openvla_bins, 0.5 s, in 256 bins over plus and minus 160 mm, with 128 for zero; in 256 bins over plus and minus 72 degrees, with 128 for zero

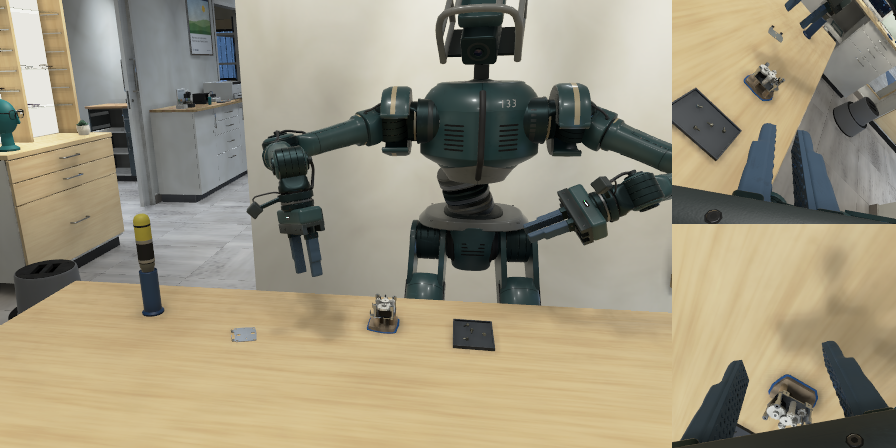R -55 87 1088, 16 98 11, -48 -1 87, 60. L 385 15 1081, -91 36 21, -12 -70 71, 15. Base. Camera 530, -3 -96 -28

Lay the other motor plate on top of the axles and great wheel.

92 144 132 143 192 142 140 128 128 128 128 128 128 34 128 128 128
